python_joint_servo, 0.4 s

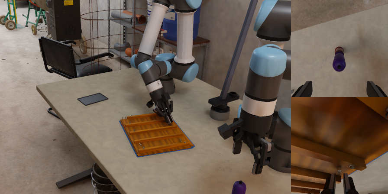R joints 17 7 147 157 53 -86, 299 -55 806, -14 58 -80, -97 -24 0, 13. L joints -33 0 98 98 90 -49, 542 577 1054, 0 0 -100, -27 -96 0, 84. Camera 1157 989 1547, -51 -75 -43, -83 55 4
right.servo_j([0.297, 0.129, 2.559, 2.736, 0.928, -1.497])
right.gripper.move(0.013)
left.servo_j([-0.583, -0.001, 1.710, 1.709, 1.569, -0.859])
left.gripper.move(0.084)

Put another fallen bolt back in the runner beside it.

right.servo_j([0.298, 0.169, 2.565, 2.785, 0.929, -1.495])
